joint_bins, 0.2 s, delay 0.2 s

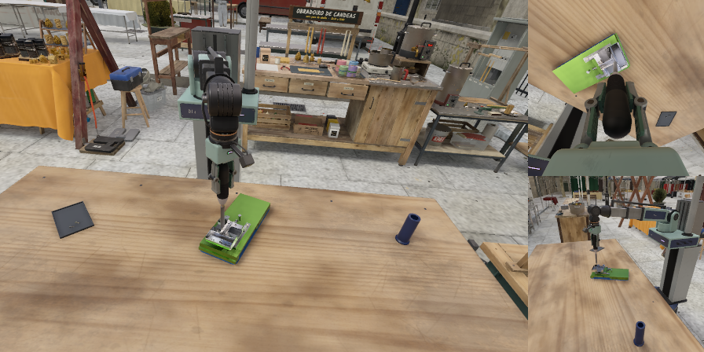R joints -13 97 109 109 -2 -96 -31, 711 143 257, 2 -2 -100, 69 -72 3, 31. Torso joints 670. Base. Camera 1277 225 686, -82 4 -57, -1 100 8

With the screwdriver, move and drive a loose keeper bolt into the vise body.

128 128 128 128 128 128 128 0 128 128 128 128
